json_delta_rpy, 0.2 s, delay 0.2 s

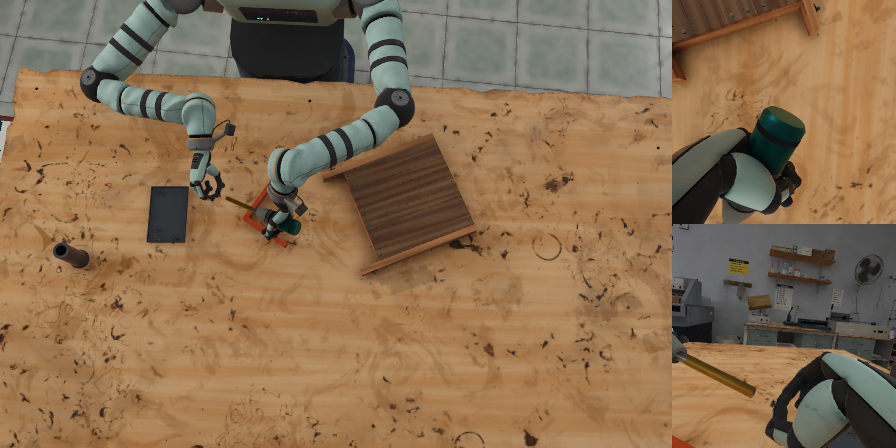R 634 -119 112, 54 48 -69, 82 -50 28, 0, tips 15 33 90, 16 43 91, 5 37 58. L 729 12 146, 72 -54 -43, 28 -34 90, 0, tips 12 -41 100, 19 -39 101, 4 -30 97. Base. Camera 1035 175 1466, -25 -1 -97, -5 100 1

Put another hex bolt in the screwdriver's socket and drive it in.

{"right": {"grip": 0.01}, "left": {"thumb": {"thumb_x": 1.2, "thumb_y": 0.0, "thumb_z": -0.9}}}
